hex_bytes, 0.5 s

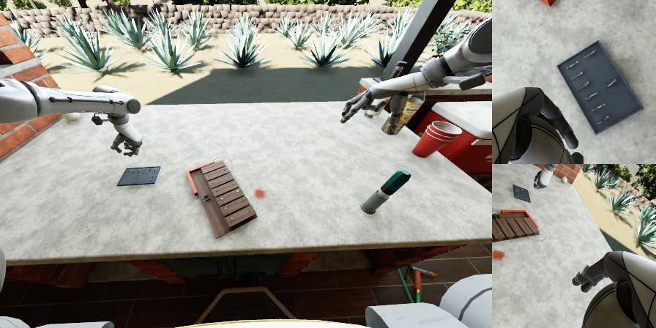R 357 267 419, 0 100 0, -79 0 61, 104, tips 9 -10 133, 26 112 135, 7 112 136, -11 43 71. L -529 472 521, -69 71 -15, -70 -70 -11, 0, tips 18 -39 122, 19 -63 124, 7 -47 80, -11 -44 71. Base. Camera 548, 0 72 69, 100 0 0

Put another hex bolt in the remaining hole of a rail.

8038037FF8008008000128008008008008008008008008008008008008D677082BC478BB964FFB800800800800800800800800800800800800800800800
